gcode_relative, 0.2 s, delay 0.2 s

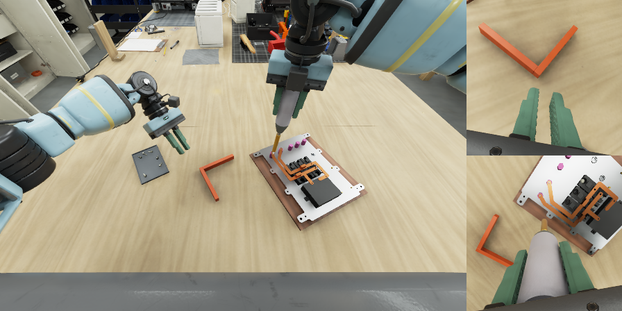R 537 -126 260, 0 0 -100, -26 -96 0, 36. L 562 162 90, -41 -47 -78, -82 57 9, 15. Base. Head 0 52. Camera 196 0 522, 61 0 -79, 0 -100 0

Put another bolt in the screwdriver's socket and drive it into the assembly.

T1 G91 G1 X4.1 Y-32.4 Z-9.9 A0.0 B0.0 C0.0 S19.6
T2 G91 G1 X6.5 Y42.1 Z-4.0 A10.5 B-6.7 C0.3 S10.7
